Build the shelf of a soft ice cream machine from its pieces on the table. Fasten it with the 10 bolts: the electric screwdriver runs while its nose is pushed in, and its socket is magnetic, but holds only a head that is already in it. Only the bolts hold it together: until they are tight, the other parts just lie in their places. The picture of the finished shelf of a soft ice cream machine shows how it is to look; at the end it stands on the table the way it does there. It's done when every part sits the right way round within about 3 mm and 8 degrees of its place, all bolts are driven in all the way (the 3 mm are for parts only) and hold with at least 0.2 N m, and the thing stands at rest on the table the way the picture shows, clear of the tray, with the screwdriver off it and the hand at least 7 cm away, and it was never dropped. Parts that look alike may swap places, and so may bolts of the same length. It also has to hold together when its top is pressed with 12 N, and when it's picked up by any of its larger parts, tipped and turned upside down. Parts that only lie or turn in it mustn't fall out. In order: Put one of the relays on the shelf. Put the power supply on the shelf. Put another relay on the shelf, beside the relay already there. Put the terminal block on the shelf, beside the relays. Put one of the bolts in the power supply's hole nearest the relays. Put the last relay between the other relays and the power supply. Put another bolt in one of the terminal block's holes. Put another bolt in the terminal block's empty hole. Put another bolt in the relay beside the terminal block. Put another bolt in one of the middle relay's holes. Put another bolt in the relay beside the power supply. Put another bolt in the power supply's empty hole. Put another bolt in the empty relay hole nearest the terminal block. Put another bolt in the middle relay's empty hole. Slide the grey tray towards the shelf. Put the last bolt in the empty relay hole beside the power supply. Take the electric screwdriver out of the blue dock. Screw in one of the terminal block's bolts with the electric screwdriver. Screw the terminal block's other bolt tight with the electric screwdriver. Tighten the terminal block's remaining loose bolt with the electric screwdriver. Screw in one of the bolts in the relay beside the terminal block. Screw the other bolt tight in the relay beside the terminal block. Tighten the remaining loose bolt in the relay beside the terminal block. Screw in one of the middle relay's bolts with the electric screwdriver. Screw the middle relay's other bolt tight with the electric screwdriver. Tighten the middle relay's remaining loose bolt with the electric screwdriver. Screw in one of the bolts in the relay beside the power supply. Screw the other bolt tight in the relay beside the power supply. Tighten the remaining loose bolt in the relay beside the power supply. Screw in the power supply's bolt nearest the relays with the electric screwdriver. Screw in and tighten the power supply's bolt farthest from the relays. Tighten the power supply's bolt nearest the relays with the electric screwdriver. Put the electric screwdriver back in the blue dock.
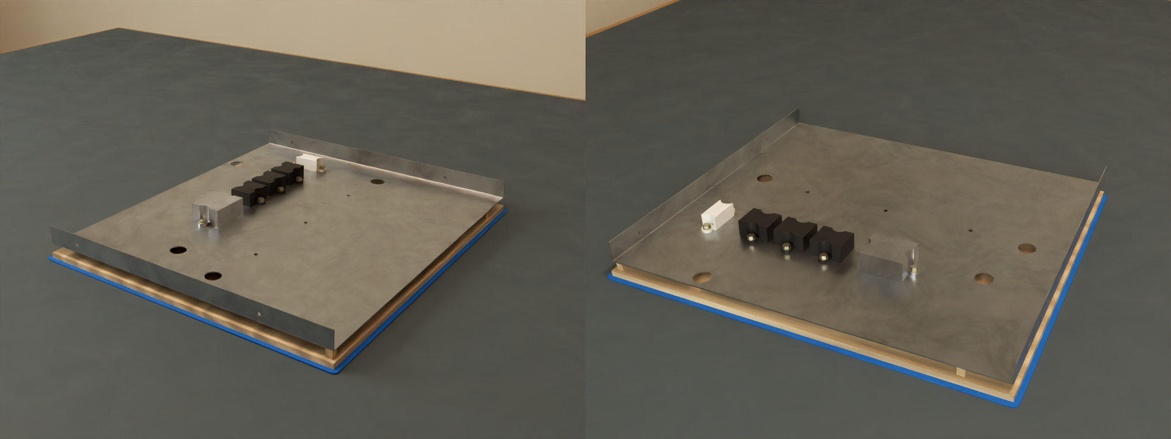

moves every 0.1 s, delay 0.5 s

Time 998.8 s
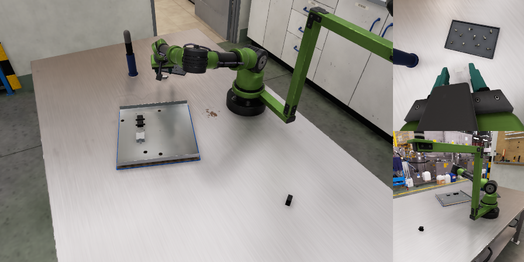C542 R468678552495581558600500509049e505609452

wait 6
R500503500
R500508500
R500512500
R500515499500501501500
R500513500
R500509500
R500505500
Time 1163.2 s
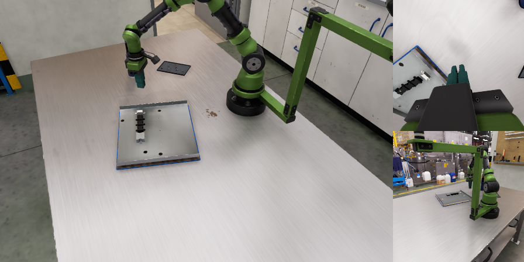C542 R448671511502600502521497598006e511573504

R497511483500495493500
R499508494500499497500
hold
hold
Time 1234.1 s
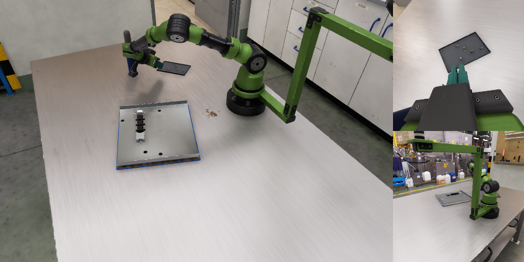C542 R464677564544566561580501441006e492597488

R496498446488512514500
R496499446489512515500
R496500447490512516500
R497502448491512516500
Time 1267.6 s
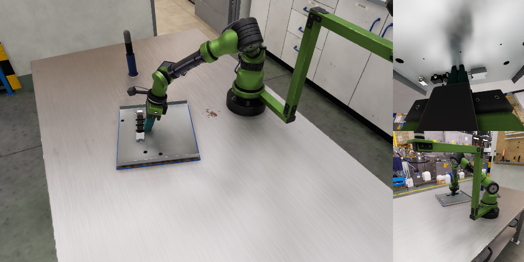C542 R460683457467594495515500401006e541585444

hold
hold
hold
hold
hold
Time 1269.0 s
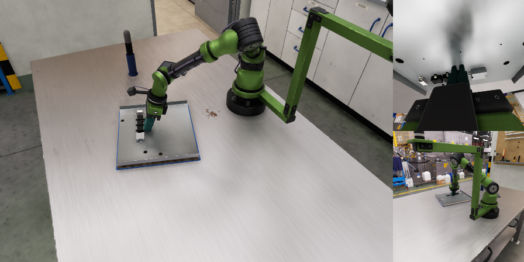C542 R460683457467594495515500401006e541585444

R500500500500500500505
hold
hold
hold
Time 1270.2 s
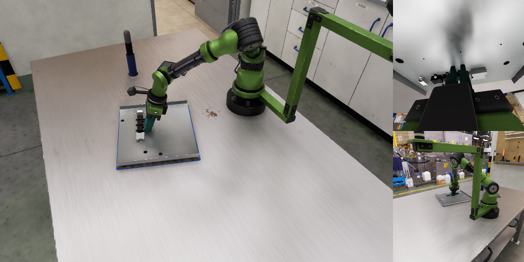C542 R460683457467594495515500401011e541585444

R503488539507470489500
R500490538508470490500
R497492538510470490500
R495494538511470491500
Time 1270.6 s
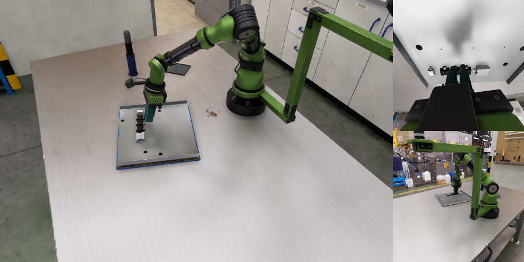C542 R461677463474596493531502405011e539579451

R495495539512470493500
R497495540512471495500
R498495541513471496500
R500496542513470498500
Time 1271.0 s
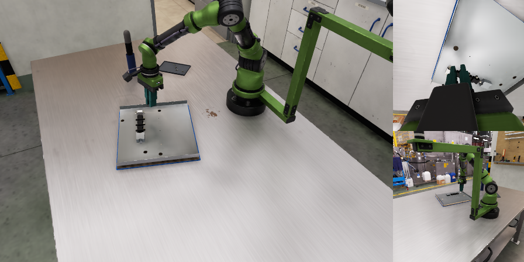C542 R462671479493600496569502428011e530574462

R502498543513470499500
R503498543514470500500
R505499543514470502500
R507500543513471504500
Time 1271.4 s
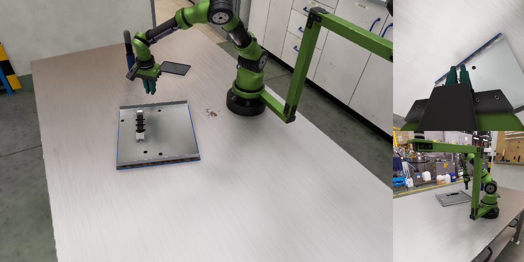C542 R461669497503599513594502466011e523574467

R509500543513471505500
R511501542512470506500
R513502541511470508500
R514503539510471509500
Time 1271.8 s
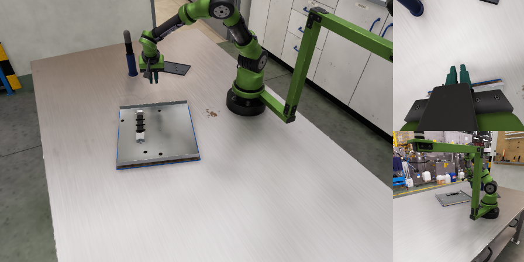C542 R461667515495595532599501511011e525572471

R514504537509472510500e503490543
R513504535508473510500e493497539
R513505531506474510500
R513508529505475511500e468514535
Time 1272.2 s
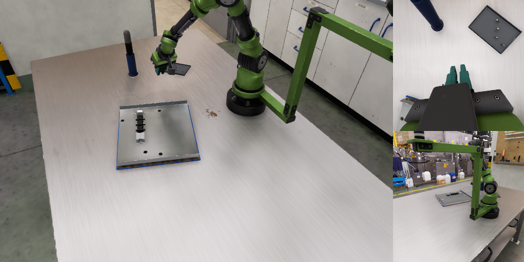C542 R466668536468585542581501558011e530566479

R512509529504475511500
R513511530503474511500
R513511529502475511500
R511508522502480509500
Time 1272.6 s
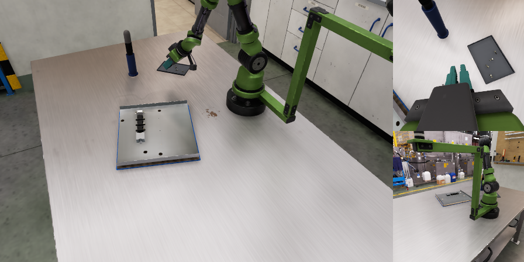C542 R473670552441574533550501587011e531562496

R508505515501487507500
R504502508501494504500
hold
hold
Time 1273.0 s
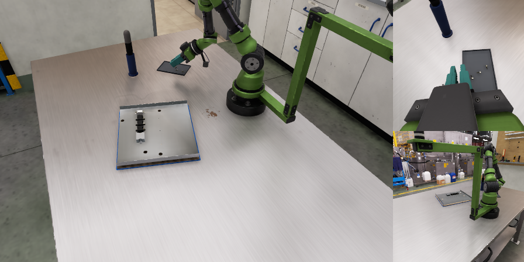C542 R479674565422561510514502599011e516571516

hold
hold
hold
hold
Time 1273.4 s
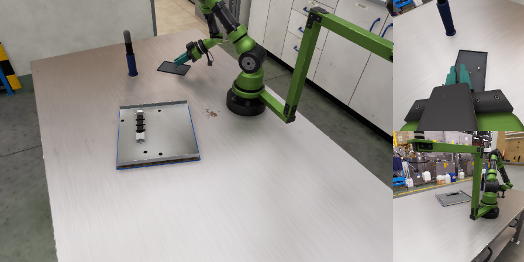C542 R482676570416554497497501600011e514579533

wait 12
R500504500e493506500
R500510500e486513501
R500514500
R500515500
R500512501
R500507500
R500504500
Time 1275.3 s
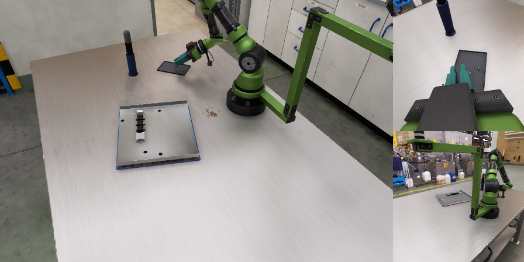C542 R481677570416555498497500600011e513580533

hold
R500500500
hold
hold
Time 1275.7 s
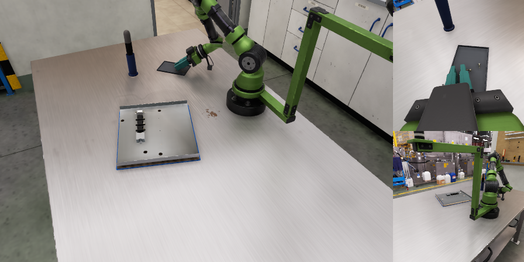C542 R482682570416554498497500600011e509586536

hold
hold
R500500500500500500497
R500500500500500500504
hold
R500500500500500500504
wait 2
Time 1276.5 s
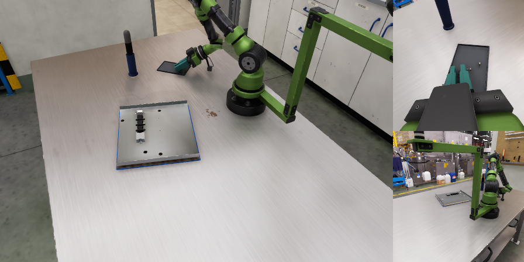C542 R481684570416555498497500600011e508586536

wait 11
R500499499
R499494497500499499500
R496489492501496497500
R490486478501491493500e497484467
R485485465502486489500
R481486457503483486500
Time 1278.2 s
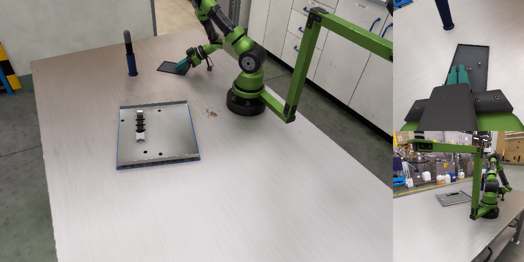C542 R481684570416555498497500600006e508586536

R480487455504482486500
R480489454504482486500
R481492454505483487500e509490455
R482493453506483488500
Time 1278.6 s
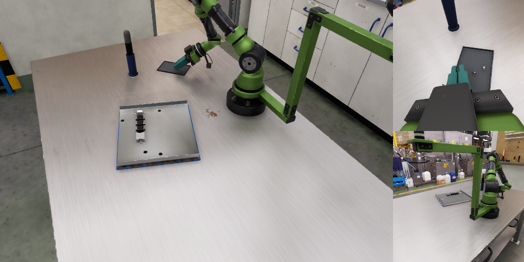C542 R480680567418557495493500600006e508582529

R484494452506483489500
R486495452507484489500
R489496451508484489500
R492497450508484490500e512502464
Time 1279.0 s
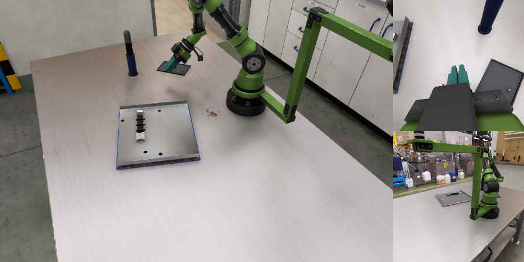C542 R471674546438575477465499594006e511574507

R495499451509484491500
R497500450509483491500
R499499449510483491500
R502500450511483492500
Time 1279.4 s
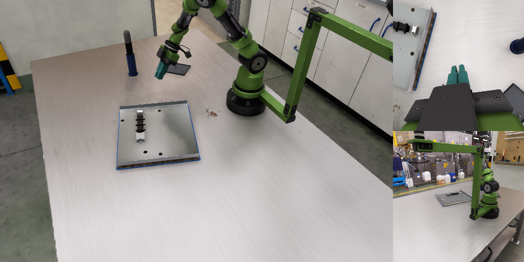C542 R464671526459587472443499582006e516571490

R504500451511483493500
R506501452512483493500
R507502452513483494500
R504503452513483495500
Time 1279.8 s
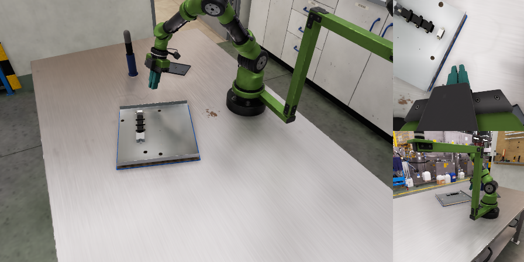C542 R461670504479595477424499565006e521572475

R500503452513483495500
R496504452514483496500
R493505452514483498500
R492506453513483499500
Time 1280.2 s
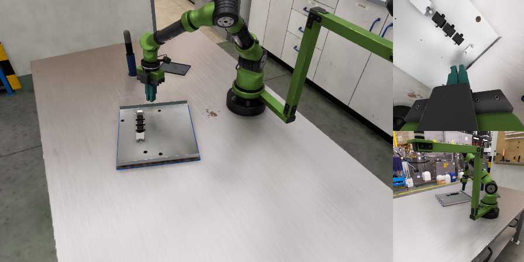C542 R462670483494599491410499544006e528576461

R492508454513483499500
R492509456512484500500
R493510461511486501500
R496511475507491501500
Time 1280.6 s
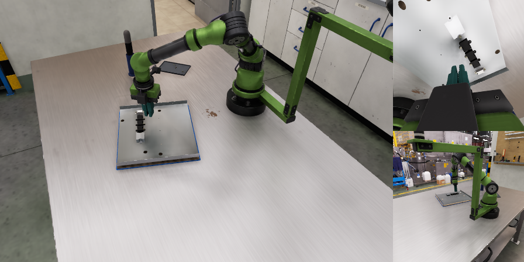C542 R462672462501599512402499519006e532584448

R498511488503496500500
R499507496
R499503499
R499500500500500500500
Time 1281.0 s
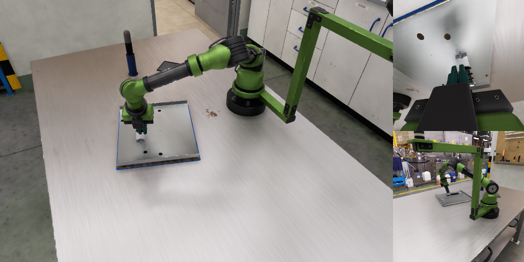C542 R458675442498595531400499494006e532597439

hold
hold
hold
hold
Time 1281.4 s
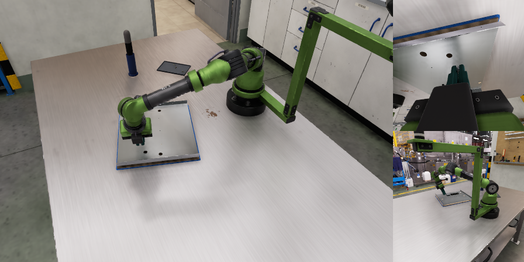C542 R457679434494592538401500485006e531604436

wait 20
R500501500
R500504503499500500500
R500507505498500500500
R500507505498500500500
R500506503498500500500
R500505501498500499500
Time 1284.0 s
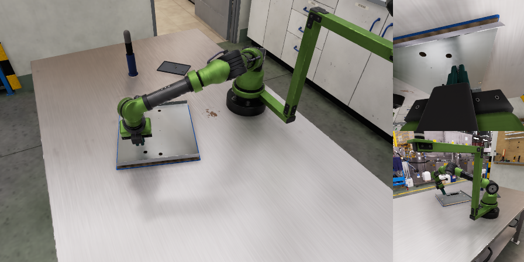C542 R457679434494592538401500485006e531604436

R500504500497500499500
hold
hold
hold
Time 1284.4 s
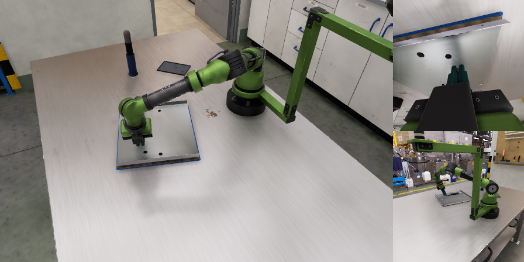C542 R457681436494593536401500485006e531604436

hold
hold
hold
hold
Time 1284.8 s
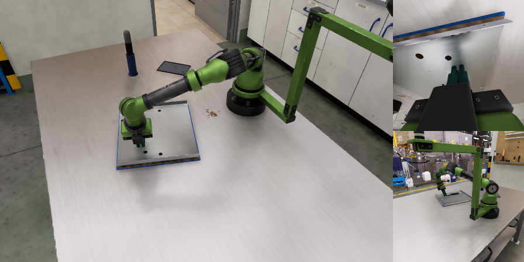C542 R457683436495594533401500485006e531603436

hold
hold
hold
hold
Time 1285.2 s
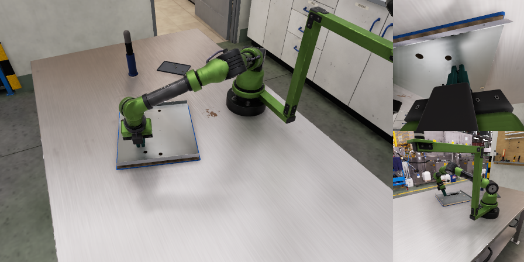C542 R457683436495594533401500485006e531603436

hold
hold
hold
hold
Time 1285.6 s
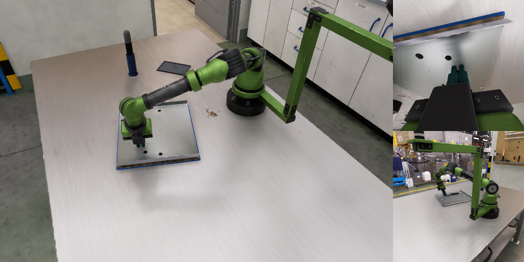C542 R457683436495594533401500485006e531603436

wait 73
R500500500500500500514
R500500500500500500505
hold
hold
R500499500
R500493500
R501486504499499500500
R503483515495495499500
R507484526491492497500
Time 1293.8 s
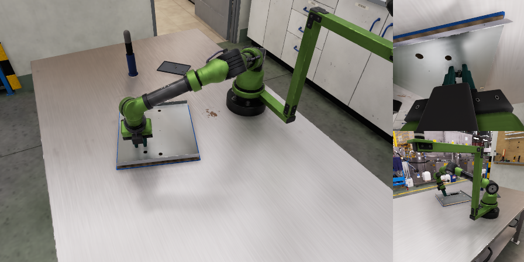C542 R456683436495594533401500485019e531603436

R510485536489489497500
R511487542488488497500
R512489544489487496500
R512490545491486496500
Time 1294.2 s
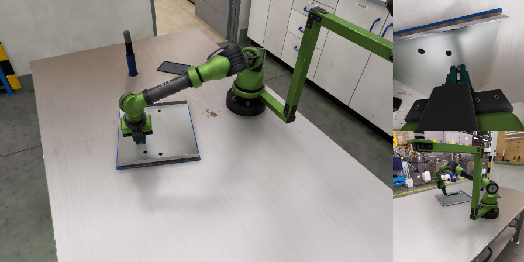C542 R457679438495595531401500484011e531601437

R511492546494486497500
R509494547496486498500
R506495547497485498500
R503495548497485497500
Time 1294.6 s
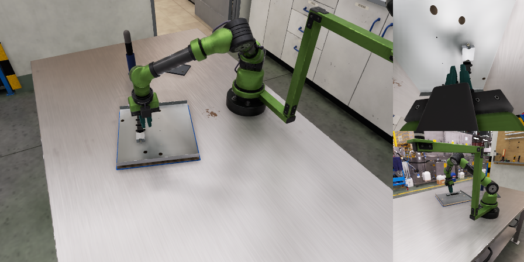C542 R461673451495599516405500470011e535586446

R501496548498485498500
R501497548498485498500
R500498549499486499500
R500499550499486499500
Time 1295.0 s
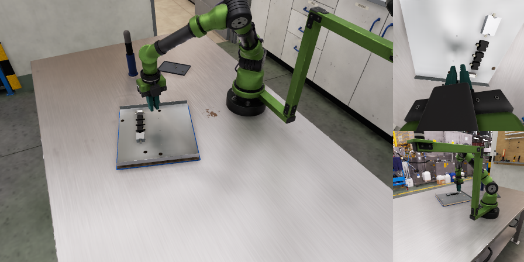C542 R466670471497600504413500451011e534574458

R502500550499486498500
R503500550499486498500
R506501549499487498500
R509502548499487498500
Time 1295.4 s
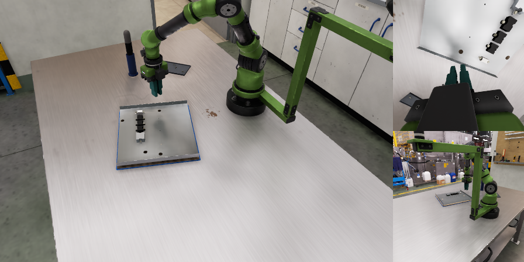C542 R467668495500600499428500431011e529570469

R512503548499487497500
R515505547499487496500
R518506546498487495500
R521507545498486493500
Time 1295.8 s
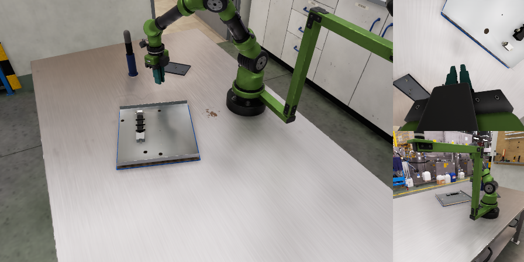C542 R468668517503600497444500417011e522570479

R523509544498486490500
R525511542498486487500
R525512539497486485500
R524512535497488485500
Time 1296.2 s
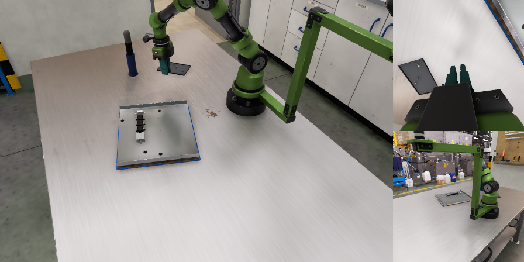C542 R474670537509600496461500408011e515572489

R518509526499491488500
R512506516500494492500
R506503507500497496500
hold
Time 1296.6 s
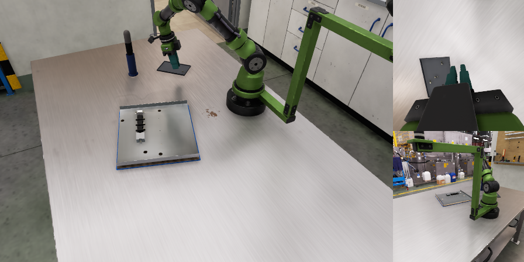C542 R484673554523597495478500402011e506578500

hold
hold
hold
hold
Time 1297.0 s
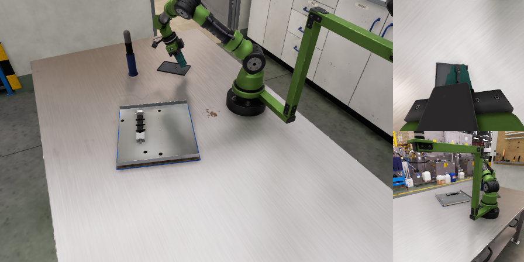C542 R492678566542591497493500400011e498586507

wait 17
R500502500
R500508501500502500500
R499513501500503500500
R499515500500503500500
R499514500
R500510500500501500500
R500505500
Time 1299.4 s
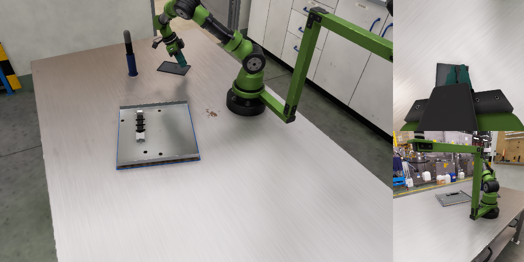C542 R492678566542591497493500400011e498587507

hold
hold
hold
hold
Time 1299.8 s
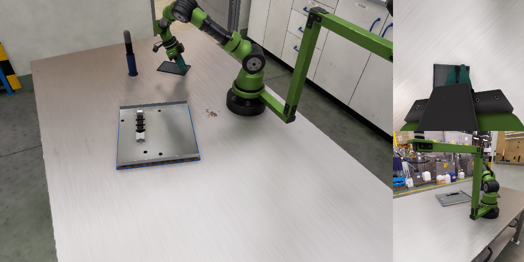C542 R492683566542591495490500401011e496590509

hold
hold
R500500500500500500497
R500500500500500500497
R500500500500500500504
hold
R500500500500500500504
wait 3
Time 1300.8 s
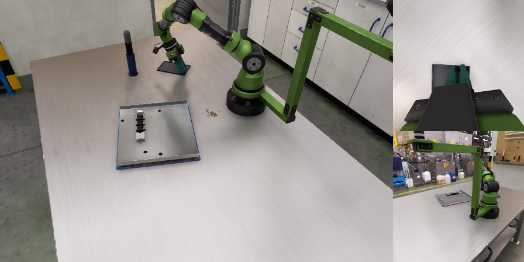C542 R492685566542591495489500401011e495591509

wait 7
R500497501501497500500
R499493501501493500500
R498492503500485500500
R497494505500477500500
R496497506500473500500
R496501505500473500500
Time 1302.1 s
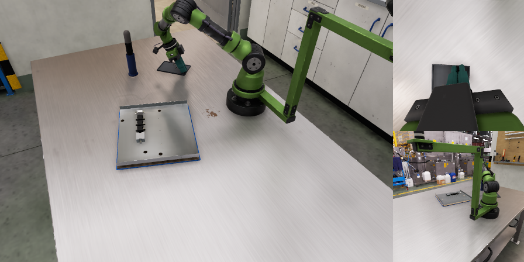C542 R492685566542591495489500401006e495591509

R497504504500478500500e499501488
R498506503500486500500
R499506501500493500500
R499505500
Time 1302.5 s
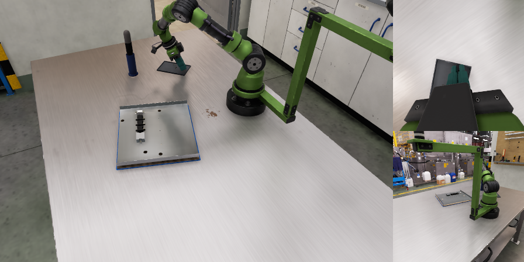C542 R491682567542591505511500401006e497589506

R500503500
hold
hold
hold
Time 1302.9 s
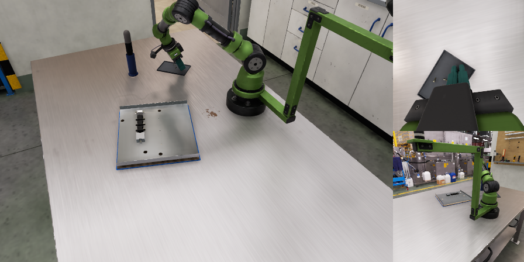C542 R490684569538591518542500409006e497588501

hold
hold
hold
hold
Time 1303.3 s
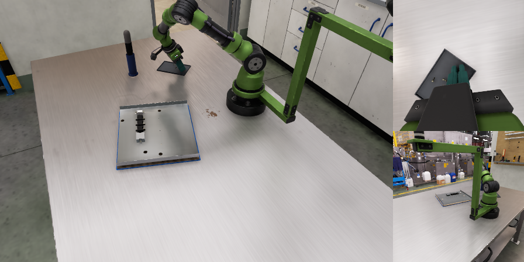C542 R490685569538591518543500410006e496589501

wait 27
R500500500500500500514
R500500500500500500505
hold
hold
R500500500501500498494
R500499500503500494500
R499497500506500489500e488520486
R499495500509500483500e482534478
R499493499511500478497
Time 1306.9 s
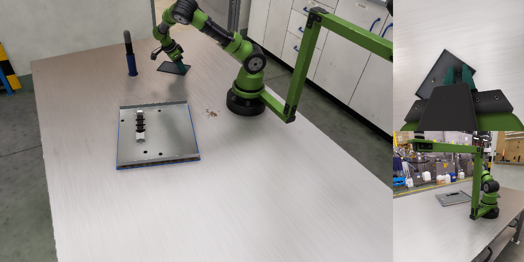C542 R490685569538591518543500410020e496589501

R499493499512500476500
R499494499510500479500
R499495499507500485507
R500497500505500491500
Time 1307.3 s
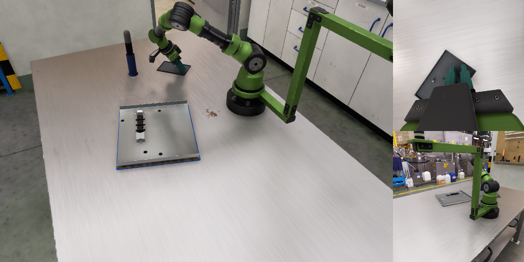C542 R490684569548584524543501410014e494593498

R500499500502500496500
R500500500
R500500500500500500500
hold
